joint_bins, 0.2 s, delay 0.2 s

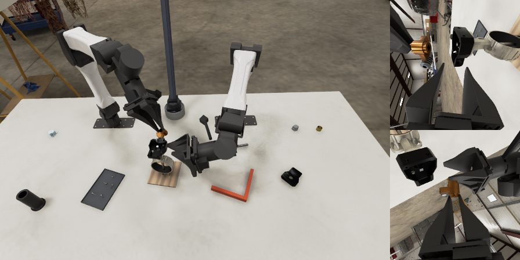R joints 49 -6 93 41 103 40, 335 2 261, 67 43 -60, -21 89 40, 14. L joints 16 8 114 6 24 47, 367 37 193, 5 -97 -25, 11 25 -96, 37. Camera 752 130 717, -66 -3 -75, 0 100 -3

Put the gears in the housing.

136 125 135 123 144 108 35 128 128 128 128 128 128 126
